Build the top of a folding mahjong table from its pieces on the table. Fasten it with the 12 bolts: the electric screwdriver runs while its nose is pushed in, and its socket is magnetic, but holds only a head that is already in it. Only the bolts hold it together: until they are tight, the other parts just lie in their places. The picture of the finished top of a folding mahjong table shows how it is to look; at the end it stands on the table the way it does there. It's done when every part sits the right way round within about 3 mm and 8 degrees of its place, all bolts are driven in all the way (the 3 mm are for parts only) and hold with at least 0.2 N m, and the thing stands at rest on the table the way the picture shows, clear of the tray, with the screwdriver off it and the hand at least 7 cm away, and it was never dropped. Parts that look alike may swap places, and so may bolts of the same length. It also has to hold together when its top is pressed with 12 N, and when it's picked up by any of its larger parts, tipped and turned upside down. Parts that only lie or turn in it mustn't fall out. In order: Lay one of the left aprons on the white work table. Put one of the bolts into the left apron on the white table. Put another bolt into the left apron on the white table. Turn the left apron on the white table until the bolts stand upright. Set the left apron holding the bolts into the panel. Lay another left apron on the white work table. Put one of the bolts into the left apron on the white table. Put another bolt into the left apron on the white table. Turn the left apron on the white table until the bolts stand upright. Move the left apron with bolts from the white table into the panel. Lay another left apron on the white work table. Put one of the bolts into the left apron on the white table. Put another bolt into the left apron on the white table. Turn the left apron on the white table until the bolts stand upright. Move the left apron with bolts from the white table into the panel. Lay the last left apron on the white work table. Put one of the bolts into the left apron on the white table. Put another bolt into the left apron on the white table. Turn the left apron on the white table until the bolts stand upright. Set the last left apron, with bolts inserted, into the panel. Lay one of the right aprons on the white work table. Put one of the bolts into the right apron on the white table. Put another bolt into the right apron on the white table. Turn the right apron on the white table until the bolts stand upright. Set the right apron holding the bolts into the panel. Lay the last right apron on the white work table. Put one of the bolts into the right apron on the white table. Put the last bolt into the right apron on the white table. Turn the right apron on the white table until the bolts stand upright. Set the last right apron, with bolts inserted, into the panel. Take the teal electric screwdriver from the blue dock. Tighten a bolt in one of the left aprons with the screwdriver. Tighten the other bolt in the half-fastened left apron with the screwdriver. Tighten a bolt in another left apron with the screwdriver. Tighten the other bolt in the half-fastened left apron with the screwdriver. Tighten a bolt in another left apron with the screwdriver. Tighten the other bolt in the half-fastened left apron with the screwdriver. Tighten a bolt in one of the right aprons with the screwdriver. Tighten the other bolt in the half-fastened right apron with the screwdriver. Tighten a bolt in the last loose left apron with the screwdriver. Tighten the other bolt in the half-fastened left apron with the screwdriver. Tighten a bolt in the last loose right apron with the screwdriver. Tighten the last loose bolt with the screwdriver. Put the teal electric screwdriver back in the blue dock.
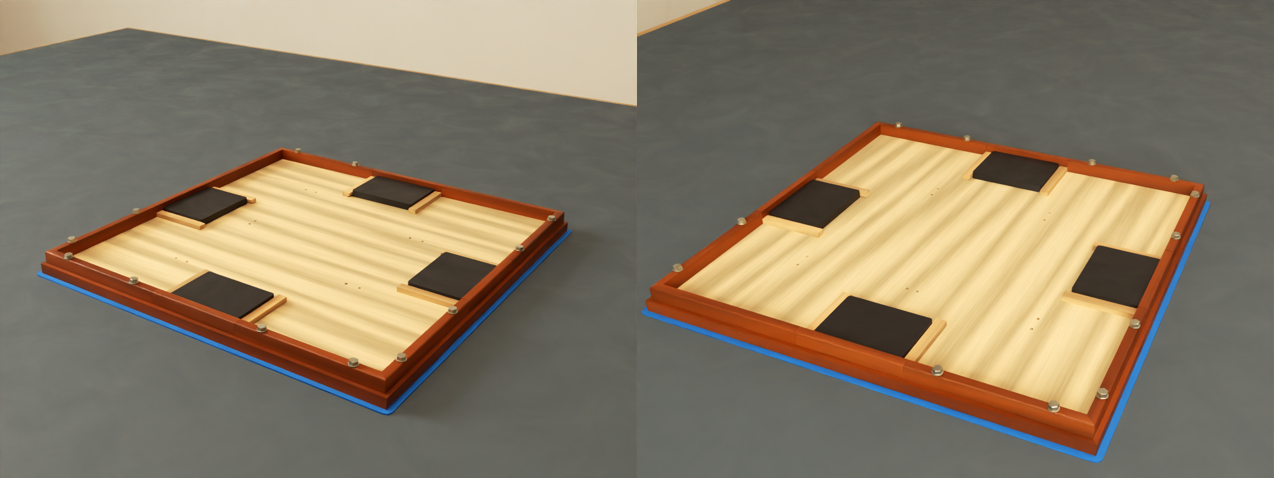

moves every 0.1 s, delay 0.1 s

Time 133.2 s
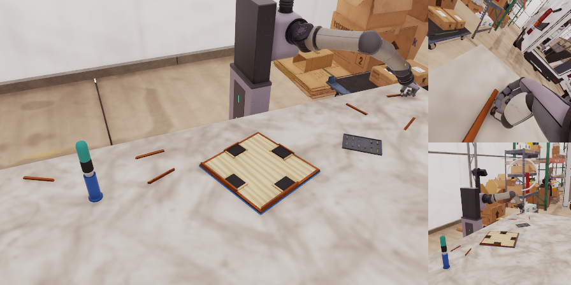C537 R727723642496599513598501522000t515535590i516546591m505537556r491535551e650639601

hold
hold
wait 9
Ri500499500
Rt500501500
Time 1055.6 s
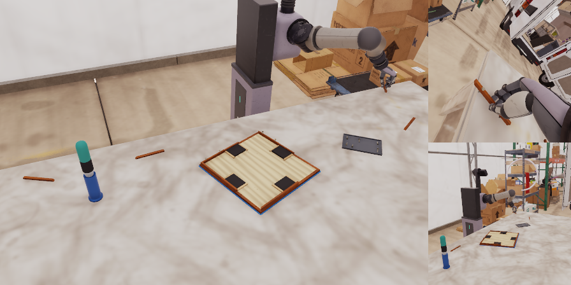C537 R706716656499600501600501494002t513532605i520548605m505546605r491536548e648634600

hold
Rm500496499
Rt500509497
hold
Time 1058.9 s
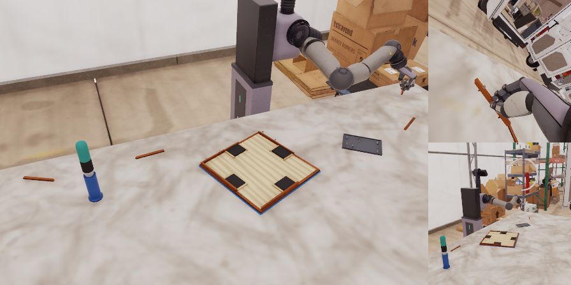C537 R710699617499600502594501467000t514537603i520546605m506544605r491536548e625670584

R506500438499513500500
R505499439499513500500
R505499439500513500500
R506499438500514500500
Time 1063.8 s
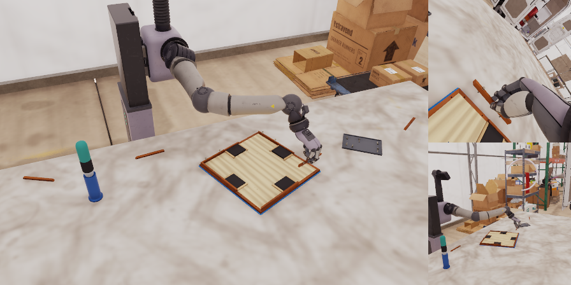C537 R583699497500600502567501426000t513536604i520545605m505544605r491536548e493662531

hold
hold
hold
Ri499498499
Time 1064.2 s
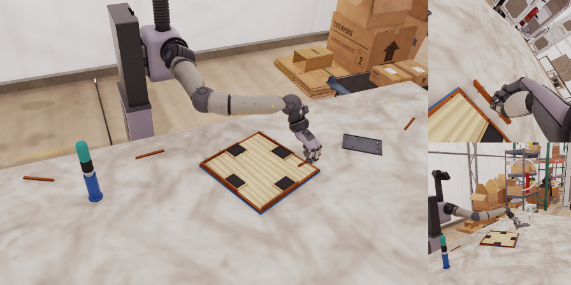C537 R583699497500600502567501426000t513536604i520545605m505544605r491536548e494662531

hold
hold
hold
hold
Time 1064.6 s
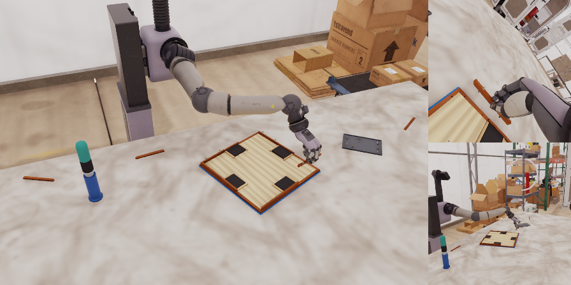C537 R583699497500600502567501426000t513536604i519545605m505544605r491536548e494662531

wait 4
R499500501
R499504500t499504498
R500510500
R500518499500501500500t499504499
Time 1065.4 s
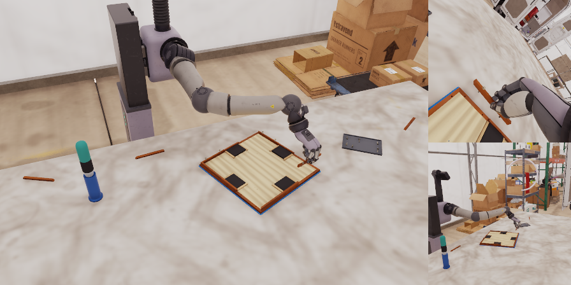C537 R583700497500600502567501426000t513536604i519545605m505544605r491536548e493662531

R501523498
R500522498
R500518499
R500511500
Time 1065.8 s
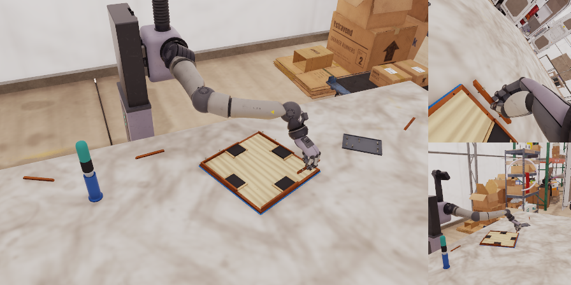C537 R584708496500600502566501425000t512536604i519545605m505545605r491536548e494662531

R500507501
hold
hold
hold
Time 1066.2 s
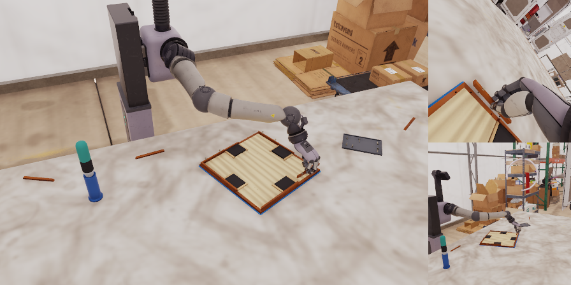C537 R584711496500600502566501425000t512536604i519545605m505545605r491536548e494662532

hold
hold
hold
hold
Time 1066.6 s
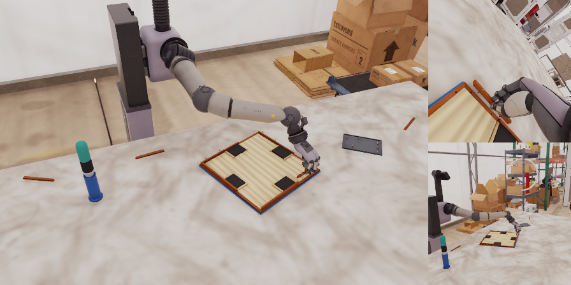C537 R584711496500600502566501425000t512536604i519545605m505545605r491536548e494662532

Rt500504498
hold
hold
Rt500504499
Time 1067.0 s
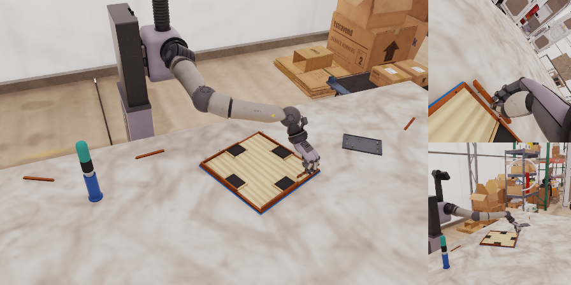C537 R584711496500600502566501425000t512536603i519545605m505545605r491536548e494662532

hold
hold
hold
hold
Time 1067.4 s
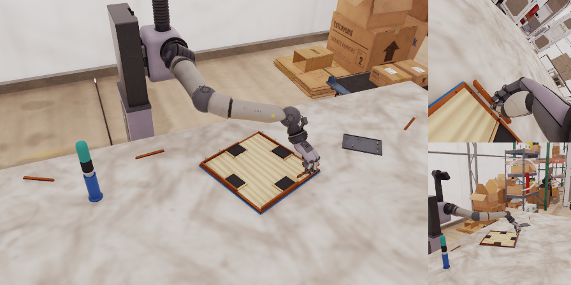C537 R584711496500600502566501425000t512536604i519545605m505545605r491536548e494662532

hold
hold
hold
hold
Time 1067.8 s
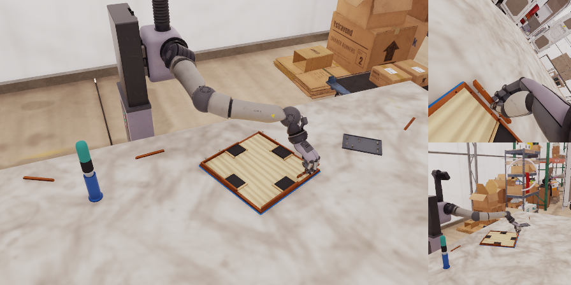C537 R584711496500600502566501425000t512536604i519545605m505545605r491536548e494662532

hold
hold
hold
hold
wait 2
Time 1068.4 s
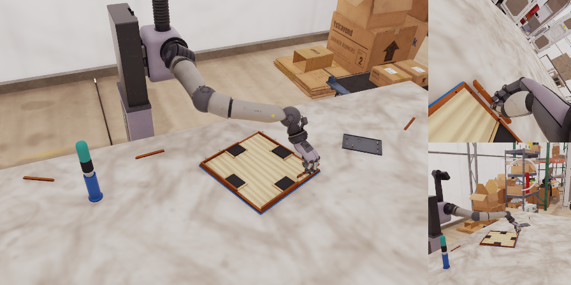C537 R584711496500600502566501425000t512536604i519545605m505545605r491536548e494662532

hold
hold
hold
hold
hold
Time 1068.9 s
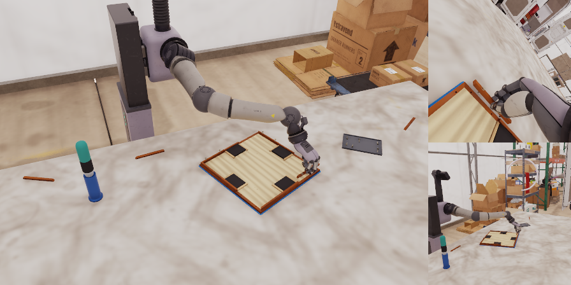C537 R584711496500600502566501425000t512536604i519545605m505545605r491536548e494662532

hold
hold
hold
hold
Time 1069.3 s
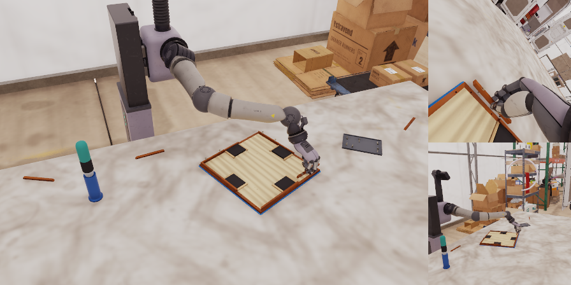C537 R584711496500600502566501425000t512536604i519545605m505545605r491536548e494662532

Rt501504498
hold
hold
Rt500504499
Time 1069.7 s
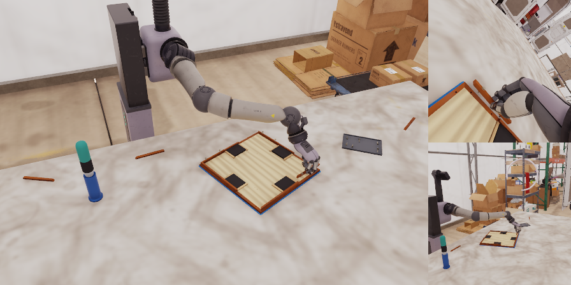C537 R584711496500600502566501425000t513536603i519545605m505545605r491536548e494662532

hold
hold
hold
R499499501499500499500
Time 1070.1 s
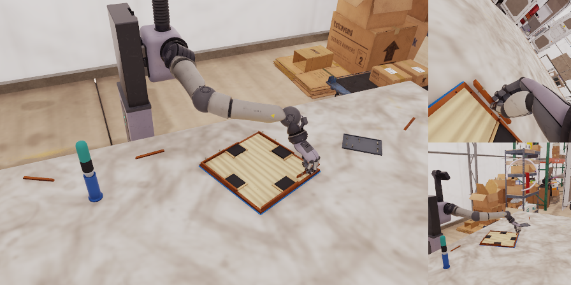C537 R584711496500600502566501425000t513536604i519545605m505545605r491536548e494662532

R500500501499500498500
R500501502498500496500
R501502503498499495500
R501502503498499494500
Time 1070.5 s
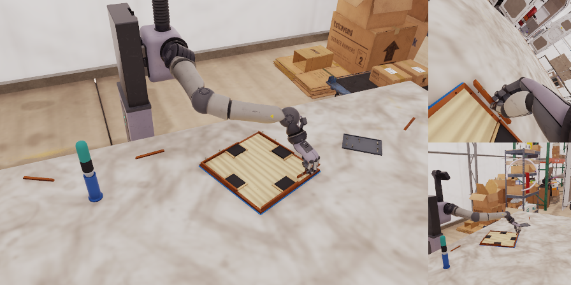C537 R584711496504600500566497425000t513536604i519545605m505545605r491536548e493664531

R501502503497499494500
R502502503497499493500
R502503503497499493500
R502502502497499493500
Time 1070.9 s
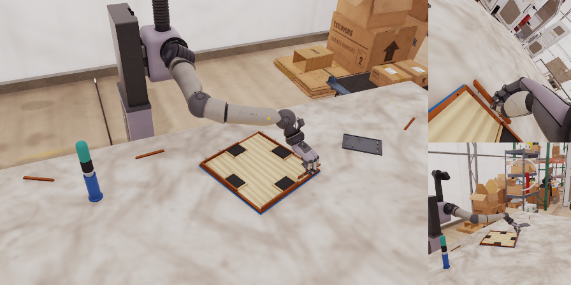C537 R585712497511599497567491426000t513536604i519545605m505545605r491536548e490667531

R501502502498499494500
R501501502498500496500
R500501502499500497500
R500502502
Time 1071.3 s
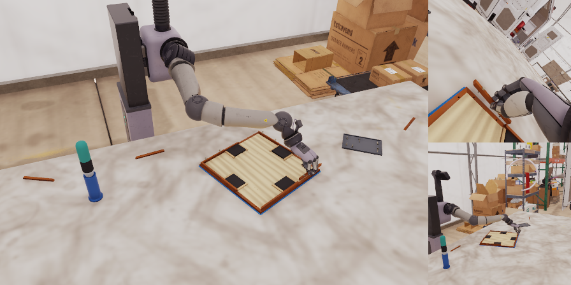C537 R586713497517598495566485427000t513536604i519545605m505545605r491536548e488670530

R499503501
R499504501
R499504501
R499504500
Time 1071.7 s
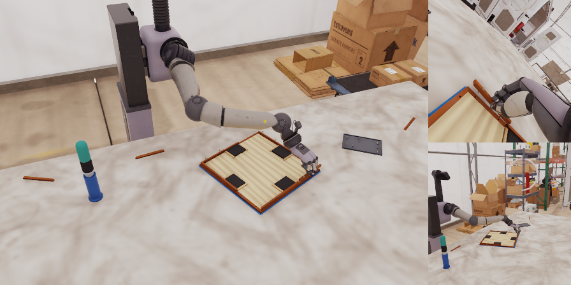C537 R586714497518598495566484427000t513536604i519545605m505545605r491536548e487670530

hold
R499501500499500501500
R499501501498500502500
R500502501497500503500
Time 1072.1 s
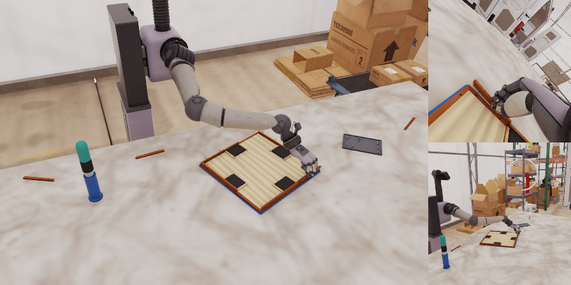C537 R586715497518598494566484427000t513536604i519545605m505545605r491536548e487670530

R500502501497500503500
R500501501
R500501501498500502500
hold
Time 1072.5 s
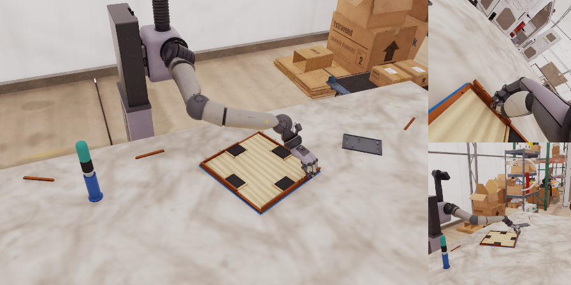C537 R586716497514599491567484427000t513536604i519545605m505545605r491536548e489669531

hold
hold
hold
hold
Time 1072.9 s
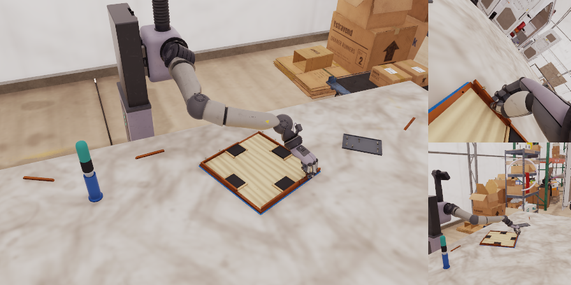C537 R586717497514599490567484427000t513536604i519545605m505545605r491536548e489668531

hold
hold
hold
hold
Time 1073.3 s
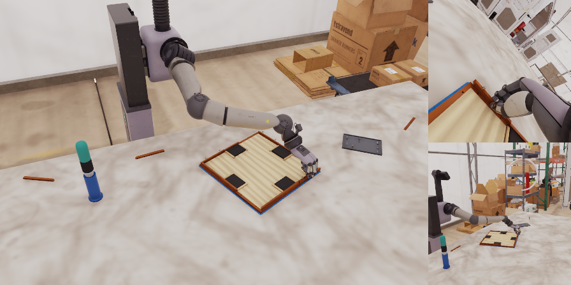C537 R586717497514599490567484427000t513536604i519545605m505545605r491536548e489668531

hold
Rm500497499
hold
hold
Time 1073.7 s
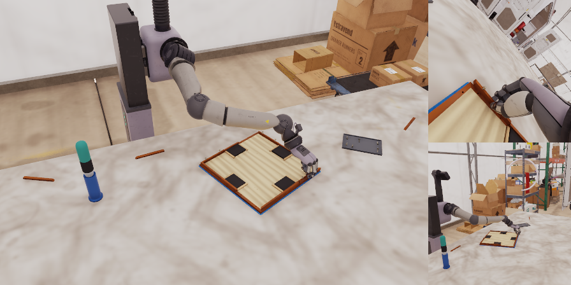C537 R586717497514599490567484427000t513536604i519545605m505544605r491536548e489668531

hold
hold
hold
hold
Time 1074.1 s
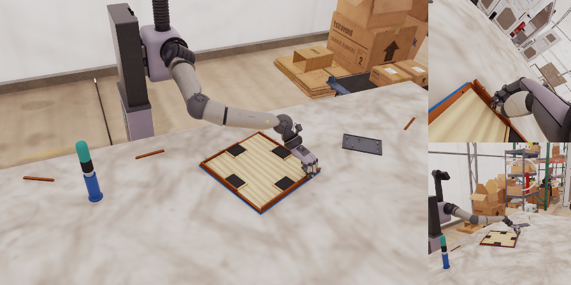C537 R586717497514599490567484427000t513536604i519545605m505544605r491536548e489668531

hold
hold
hold
hold
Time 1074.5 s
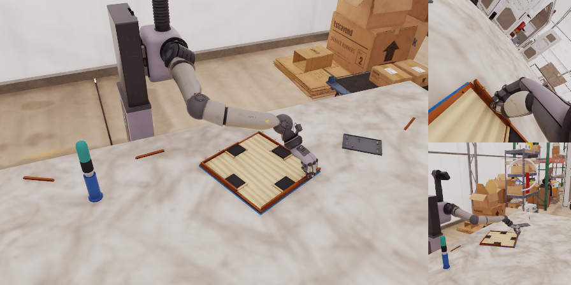C537 R586717497514599490567484427000t513536604i519545605m505544605r491536548e489668531

hold
hold
hold
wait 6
R499499501501500500500t501504498
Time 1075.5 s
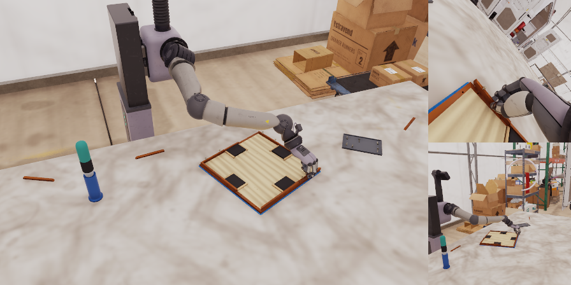C537 R586717497514599490567484427000t513536604i519545605m505544605r491536548e489668531

R499499501501499501500
R498499501502498501500
R498499501501498501500
R498499501500498501500t500504499
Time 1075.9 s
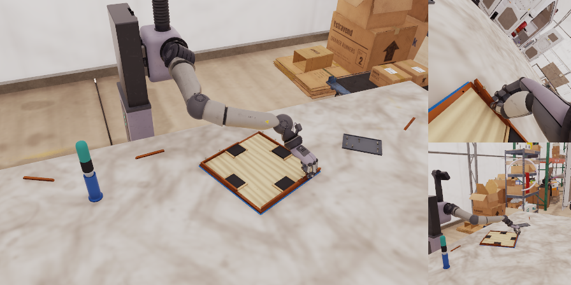C537 R585717497513599492568486428000t513536603i519545605m505544605r491536548e489669531

R499500502500498500500
R499500502500498500500
hold
R498500501
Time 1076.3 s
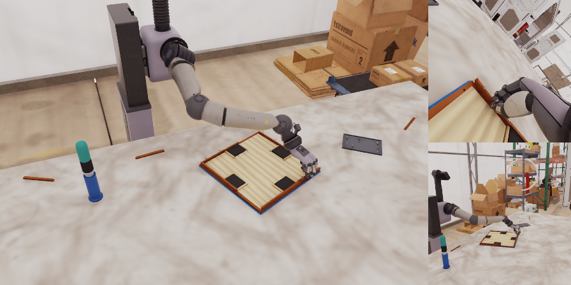C537 R585717497513599493570486430000t513536604i519545605m505544605r491536548e488669530

hold
Ri500497499
R498500500
hold
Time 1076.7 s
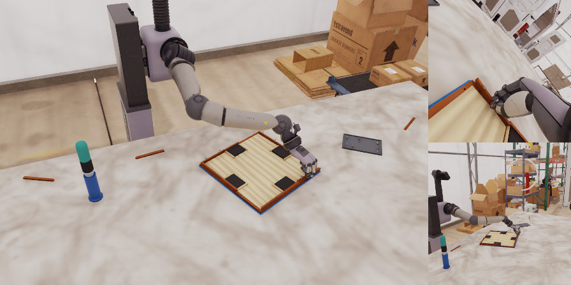C537 R585717497513599493570486430000t513536604i520546605m505544605r491536548e488669530

hold
Rt500502499i500499499m500499499
Rt499500500i499500500m500501500
Rt500498500i500502500m500502500
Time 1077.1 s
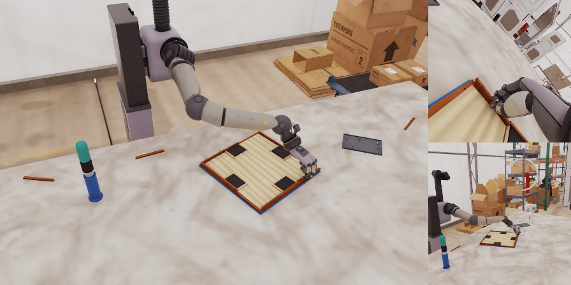C537 R585717497513599493570486430000t514536604i520546605m505544605r491536548e488669530

Rt499497500i500503500m500503500
Rt500497500
Ri500501500m500502500
Rt500497500m500502500r500499503
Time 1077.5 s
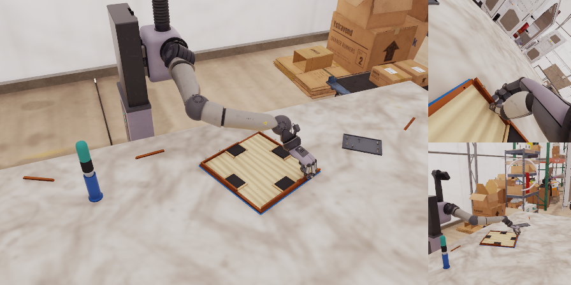C537 R584717497513599493570486430003t513533604i520549605m505547605r491536548e488670530

Rr500498505
Rt499498500r500499505
hold
hold
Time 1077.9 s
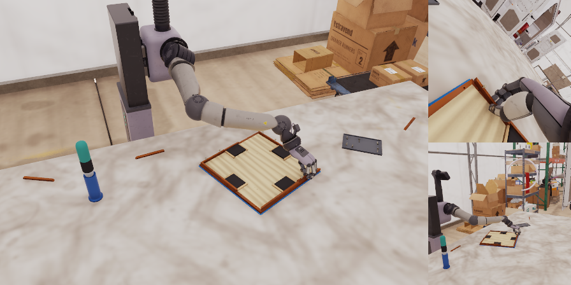C537 R584717497513599493570486430006t513531604i520549605m505549605r491534553e488670530

hold
hold
Rt500501500m500499500r500500501
Rt501505499i499498499m500497499r500500499
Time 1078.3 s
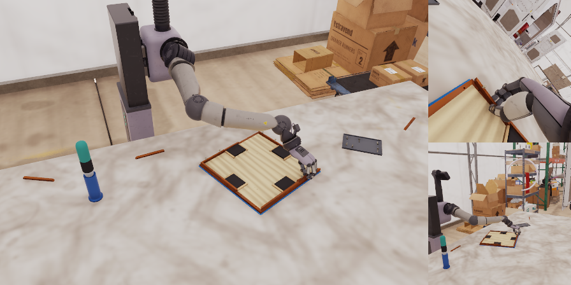C537 R584717497513599493570486430006t513531604i520549605m505549605r491534554e488670530

Rr500500498
hold
R500499501t500501500i500499500m500500499r501500500
Rt500497500i500501500m500502500r500500502
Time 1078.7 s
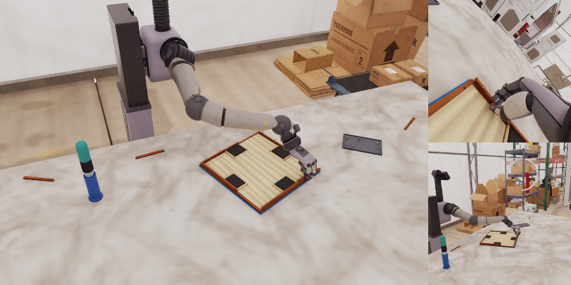C537 R584717497513599493570486430003t513532604i519548604m505548604r492534552e488670530

Rt500496501i501502501m500503501r500499503
Rt500496501i501503501
Ri500502501
Rt500497501
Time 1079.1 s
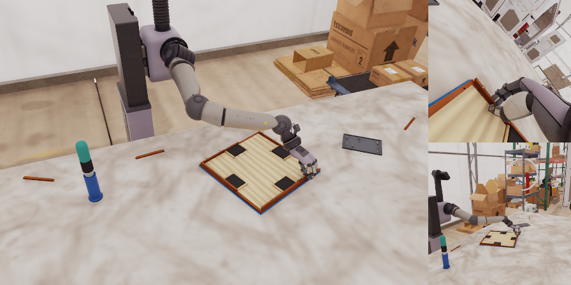C537 R585717497513599493570486430009t513529604i520551606m505550605r492533555e488669530

hold
Rt499497501
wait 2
Rt499497500
hold
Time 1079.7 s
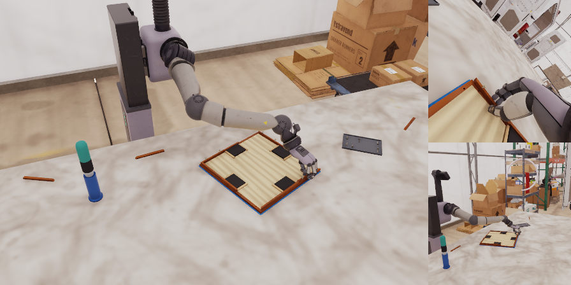C537 R585717497513599493570486430010t513529605i520551606m505550605r492533555e488669530

Rt499496500
hold
hold
hold
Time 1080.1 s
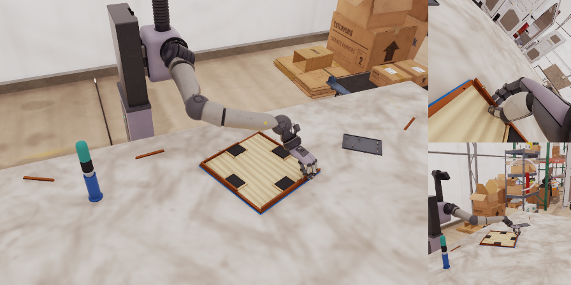C537 R585717497513599493570486430011t512528604i520551606m505550605r492533555e488669530

hold
Rt500498501
hold
hold
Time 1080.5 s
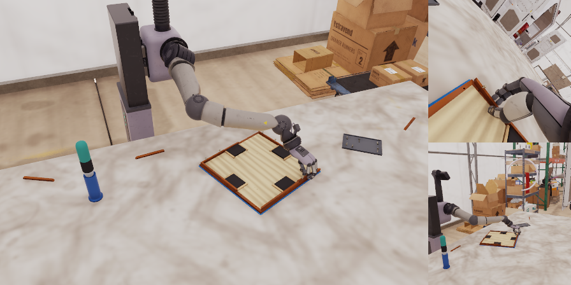C537 R585717497513599493570486430011t512527604i520551606m505550605r492533555e488669530

hold
hold
hold
hold
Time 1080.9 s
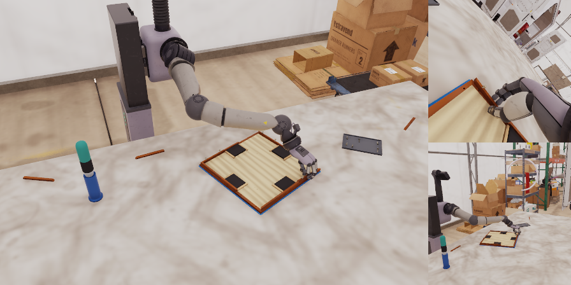C537 R585717497513599493570486430011t512527605i520551606m505550605r492533555e488669530

hold
hold
hold
hold
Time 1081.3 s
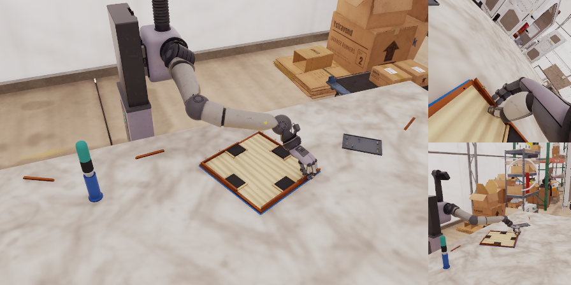C537 R585717497513599493570486430011t512527605i520551606m505550605r492533555e488669530

Rt500499501
hold
hold
hold
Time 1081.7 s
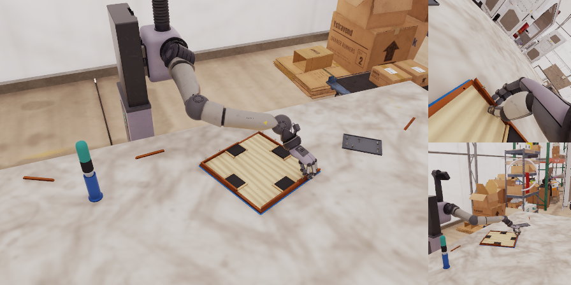C537 R585717497513599493570486430011t512528605i520551606m505550605r492533555e488669530

Rt500498500
hold
hold
hold
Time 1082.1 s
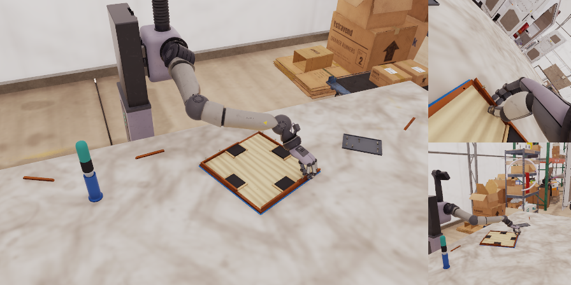C537 R585717497513599493570486430011t513528605i520551606m505550605r492533555e488669530

hold
Rt500499500
hold
hold
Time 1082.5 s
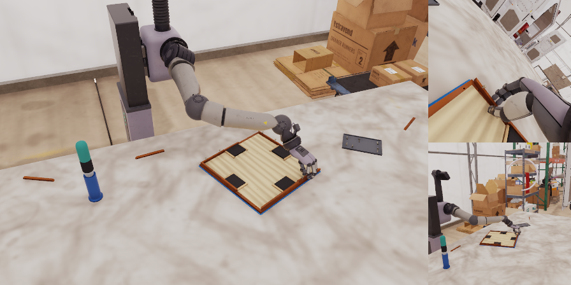C537 R585717497513599493570486430011t513528605i520551606m505550605r492533555e488669530

hold
hold
hold
hold
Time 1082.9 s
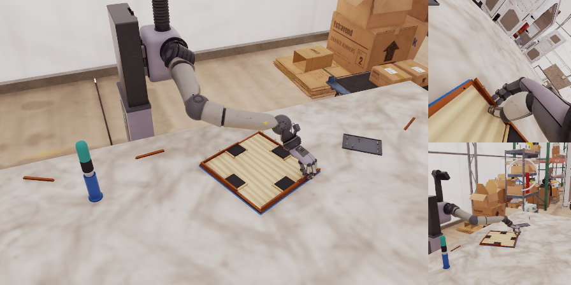C537 R585717497513599493570486430011t513528605i520551606m505550605r492533555e488669530

hold
hold
hold
hold
